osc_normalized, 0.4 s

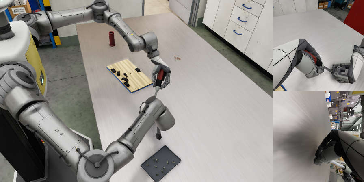R 615 -204 12, 53 53 -67, -71 71 0, 0, tips 19 46 122, 20 57 123, 7 48 69, -11 46 62. L 668 -142 124, -42 -46 -78, -89 35 28, 19, tips 15 -32 134, 20 -67 135, 4 -66 133, -11 -46 60. Base. Camera 327 -848 794, 22 70 -67, 95 -30 0

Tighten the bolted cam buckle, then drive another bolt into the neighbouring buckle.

[0.000, 0.000, 0.000, 0.000, 0.000, 0.000, 1.00, 0.000, 0.000, 0.000, 0.000, 0.000, 0.000, 0.000, 0.000, 0.000, 0.000, 0.000, 0.000, -0.033, -0.035, -0.071, 0.000, 0.000, 0.000, 0.91, 0.000, 0.000, 0.000, 0.000, 0.000, 0.000, 0.000, 0.000, 0.000, 0.000, 0.000, 0.000, 0.000, 0.000, 0.000]
